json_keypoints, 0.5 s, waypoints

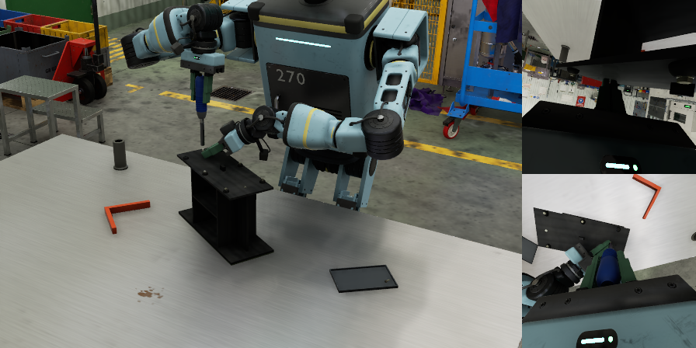R 401 -162 365, 13 -1 -99, -7 -100 0, 29. L 394 -149 205, 22 -80 -55, 97 26 0, 2. Base. Camera 1841 858 966, -78 -45 -42, -50 86 1
{"right": {"points": [385.0, -161.1, 484.0, 402.6, -138.0, 365.0, 398.9, -187.0, 365.1]}, "left": {"points": [367.9, -52.8, 270.9, 404.8, -146.6, 204.7, 383.8, -152.3, 204.6]}, "base": [0.0, 0.0, 0.000]}

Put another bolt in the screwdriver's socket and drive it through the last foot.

{"right": {"points": [385.2, -158.1, 479.5, 403.1, -152.3, 360.6, 397.9, -172.0, 360.6]}, "left": {"points": [368.8, -53.6, 266.8, 406.3, -146.1, 199.3, 384.3, -152.2, 199.3]}, "base": [-0.1, -0.1, 0.000]}
